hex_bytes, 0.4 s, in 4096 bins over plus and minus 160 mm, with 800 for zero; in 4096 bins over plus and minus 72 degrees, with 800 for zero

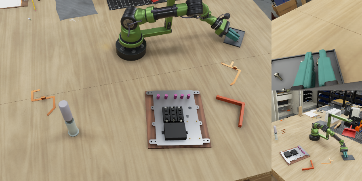R 577 1002 1146, 83 41 -37, -41 0 -91, 12. Camera 1033, 0 79 61, 100 0 0

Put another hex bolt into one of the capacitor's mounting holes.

7B47F5827800800800DDE
